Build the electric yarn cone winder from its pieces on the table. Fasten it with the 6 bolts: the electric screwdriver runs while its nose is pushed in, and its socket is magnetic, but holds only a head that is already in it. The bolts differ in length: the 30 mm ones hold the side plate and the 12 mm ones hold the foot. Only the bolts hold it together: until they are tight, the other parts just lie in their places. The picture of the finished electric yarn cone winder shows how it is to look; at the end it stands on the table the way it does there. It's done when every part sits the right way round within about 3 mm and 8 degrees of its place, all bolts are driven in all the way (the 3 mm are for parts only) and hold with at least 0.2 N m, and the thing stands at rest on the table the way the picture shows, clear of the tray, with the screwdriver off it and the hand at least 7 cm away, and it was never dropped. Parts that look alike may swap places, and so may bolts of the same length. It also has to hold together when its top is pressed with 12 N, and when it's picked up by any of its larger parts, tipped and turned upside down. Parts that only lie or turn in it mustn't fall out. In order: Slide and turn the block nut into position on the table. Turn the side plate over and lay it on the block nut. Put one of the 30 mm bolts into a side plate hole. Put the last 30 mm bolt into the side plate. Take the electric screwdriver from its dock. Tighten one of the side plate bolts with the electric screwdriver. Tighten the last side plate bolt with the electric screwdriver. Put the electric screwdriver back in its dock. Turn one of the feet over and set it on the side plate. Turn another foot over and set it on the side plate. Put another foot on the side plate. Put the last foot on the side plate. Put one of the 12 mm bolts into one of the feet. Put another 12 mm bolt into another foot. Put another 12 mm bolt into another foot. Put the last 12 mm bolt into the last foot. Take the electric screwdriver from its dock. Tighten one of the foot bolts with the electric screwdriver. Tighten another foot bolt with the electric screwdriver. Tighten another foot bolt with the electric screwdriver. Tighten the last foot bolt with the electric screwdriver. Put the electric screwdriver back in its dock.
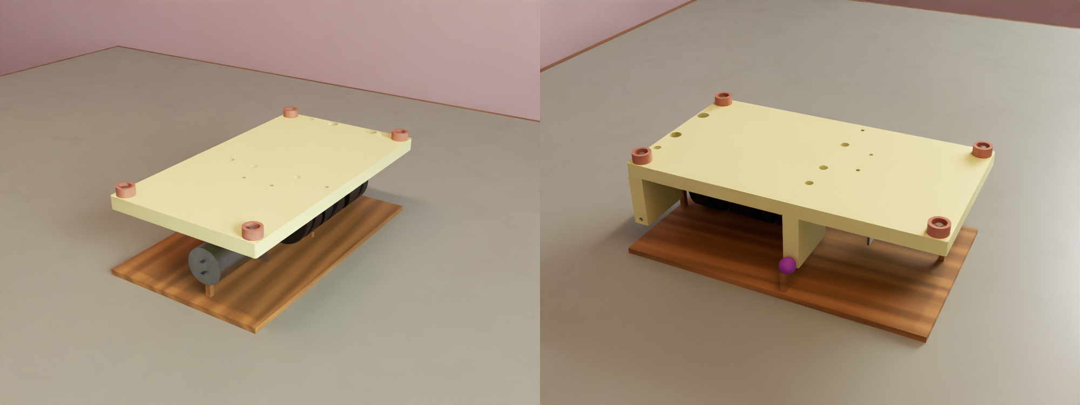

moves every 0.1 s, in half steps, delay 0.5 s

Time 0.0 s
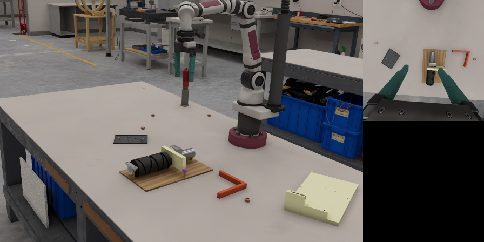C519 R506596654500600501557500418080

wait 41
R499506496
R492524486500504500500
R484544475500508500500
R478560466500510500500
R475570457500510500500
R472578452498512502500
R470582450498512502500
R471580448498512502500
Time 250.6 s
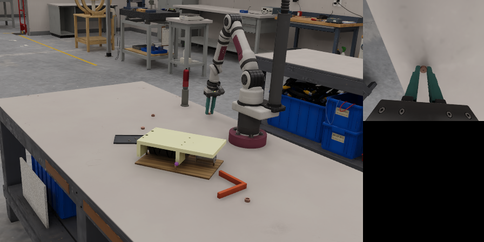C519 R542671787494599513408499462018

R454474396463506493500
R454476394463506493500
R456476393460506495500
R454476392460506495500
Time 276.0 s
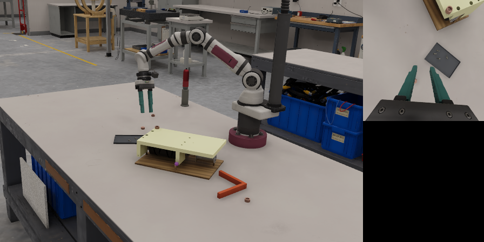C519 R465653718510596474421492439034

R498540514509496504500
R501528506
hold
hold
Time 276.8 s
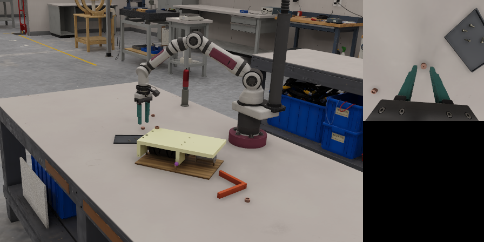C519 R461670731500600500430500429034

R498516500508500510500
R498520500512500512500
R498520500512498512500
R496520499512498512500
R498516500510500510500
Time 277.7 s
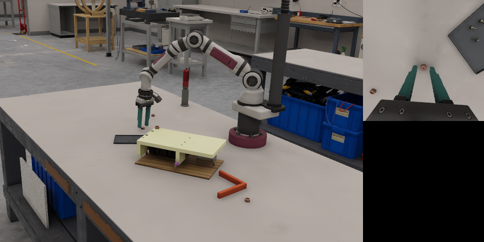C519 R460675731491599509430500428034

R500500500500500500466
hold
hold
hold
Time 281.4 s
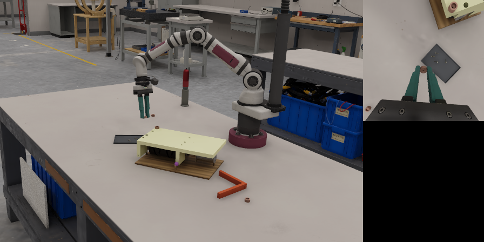C519 R465653704513596476424495435018

R514482421467506478500
R512486421467506478500
R512490421468508476500
R512492421466508476500
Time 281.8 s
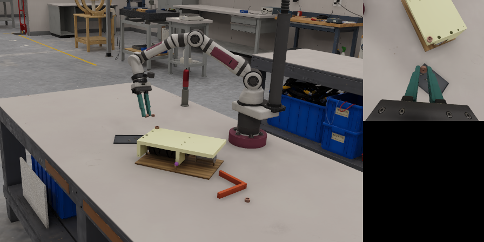C519 R469647687527585455420493440018

R512496421465508478500
R512498421467508478500
R514502423467508478500
R511506425467506478500
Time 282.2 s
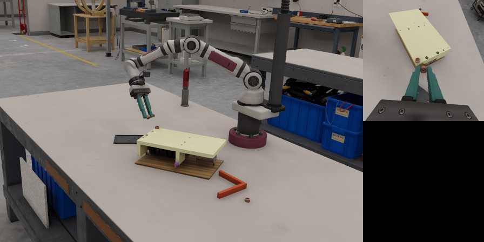C519 R471643671536568436416493445018

R508510432469506478500
R507516440475506481500
R506524454480506486500
R506528469488504490500
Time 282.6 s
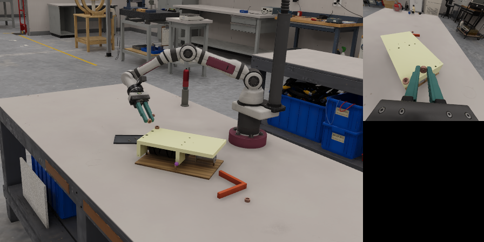C519 R474642655542546421413496451018

R503528482493504495500
R501524492496502497500
R502518498
hold
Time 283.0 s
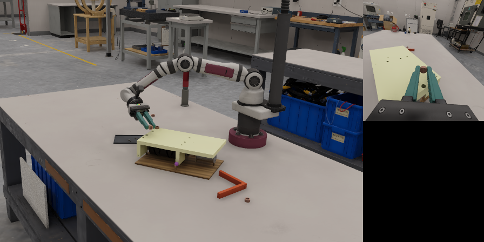C519 R475644641544523413411499454018

R500504500
hold
R500500500
hold
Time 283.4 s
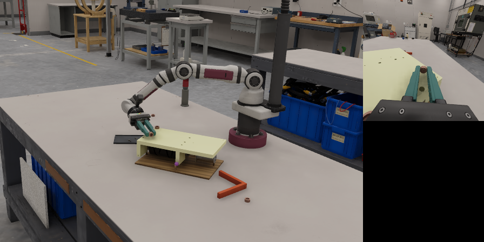C519 R476650638543517411410500456018

hold
hold
hold
hold
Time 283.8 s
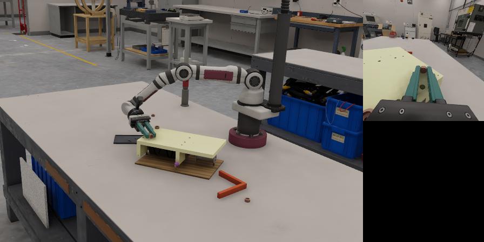C519 R476650638543517411410500456018

hold
hold
hold
hold
hold
hold
R500502500
hold
R500502500
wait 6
R500502500
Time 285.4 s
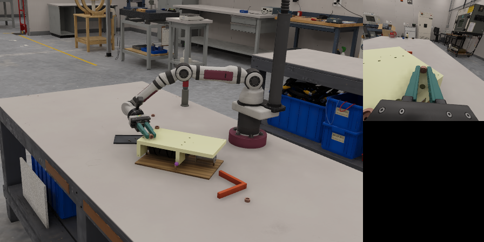C519 R476651638543517411410500456018

hold
hold
hold
hold
R500500500500500500515
R500500500500500500512
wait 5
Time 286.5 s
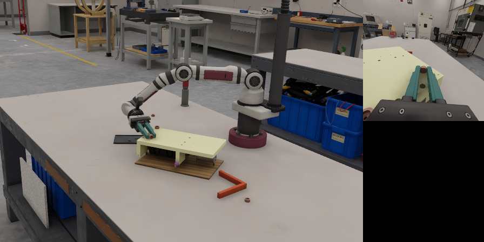C519 R476651638543517411410500456020

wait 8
R500500500502500500500
R500500500509500506500
R500498500517500509500
R500498498522500512500
R500498498528500513500
R500498500532500516500
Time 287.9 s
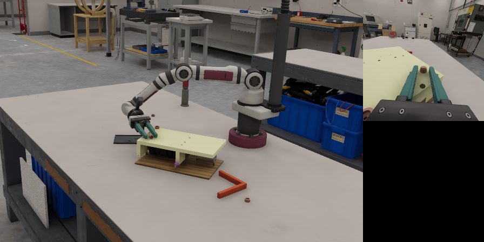C519 R476651638543517411410500456030

R498498502534500516500
R500500500534500516500
R500500498534500516500
R500498498534500516500
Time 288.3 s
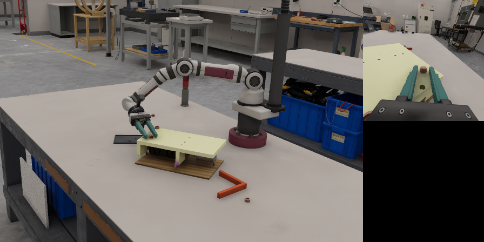C519 R476651638541531414410499456030

R500498500536500517500
R500500500536500517500
R500500500534500516500
R500500498534500516500
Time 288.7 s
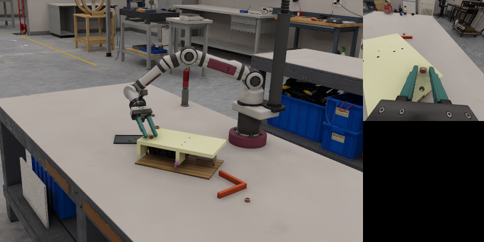C519 R476651638536554424410499456030

R500502500534500516500
R500502500534500516500
R502502500534500516500
R500502500534500516500
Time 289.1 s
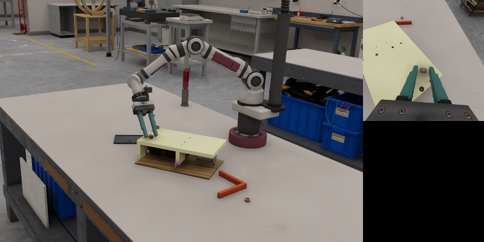C519 R476651638528577443410500456030

R500502500534500516500
R500502500534500516500
R502502500534500516500
R502502498534500516500
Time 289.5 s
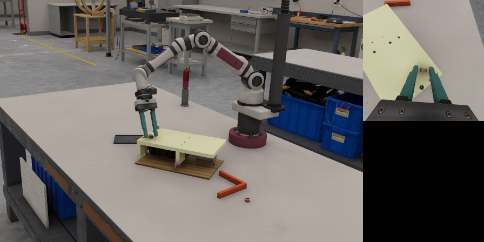C519 R476651638519590460410500457030

R502502498534500516500
R500502498534500516500
R500502498530500515500
R500502498526500513500
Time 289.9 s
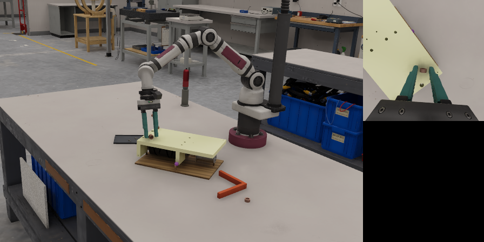C519 R476652638508598483410500457030

R500502500521500510500
hold
R500500500504500503500
hold
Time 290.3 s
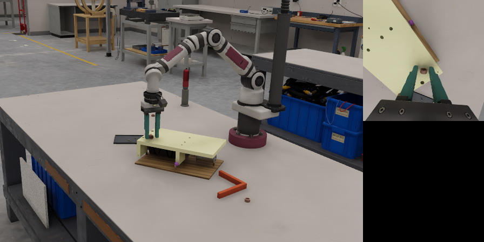C519 R476652638497600507410500457030

hold
R500500500500500500470
hold
hold
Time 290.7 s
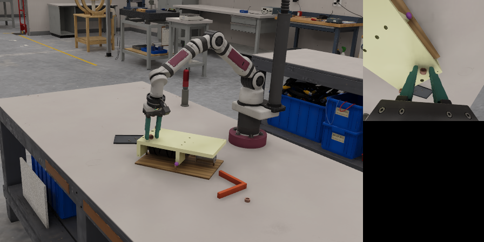C519 R476652638491598519410500457030

hold
hold
hold
hold
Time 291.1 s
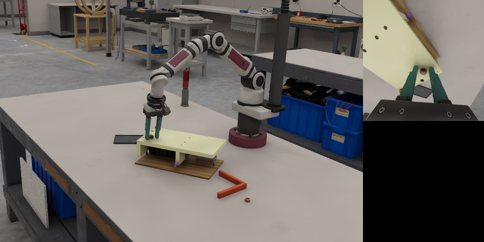C519 R477652638491598519410500457020

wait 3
R500498500
R500488500498500500500
R498476500494500497500
R498468500491502496500
R496468497485504495500
R496474497477504492500
R494480497470504488500
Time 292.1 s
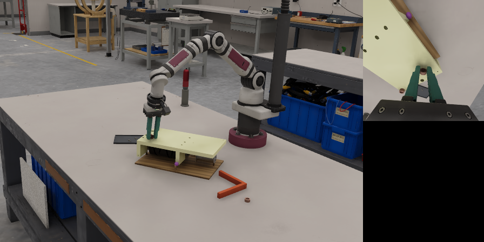C519 R477651638491598518410500457018

R493486495466504488500
R491488494466504488500
R491490494466504488500
R493492495463504489500
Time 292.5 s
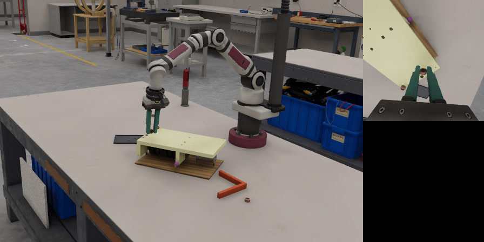C519 R476645637495600508409498458018

R493494495463506489500
R491494496464506487500
R491494496466504488500
R492494497464504487500
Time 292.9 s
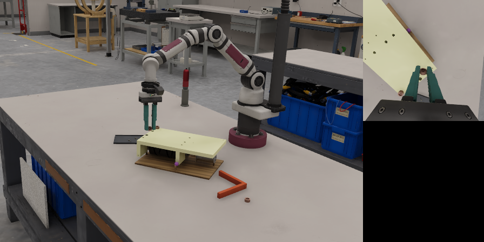C519 R474643636503599484408497462018

R492496497463506489500
R492500497463506489500
R492502497466504488500
R492500499466504488500
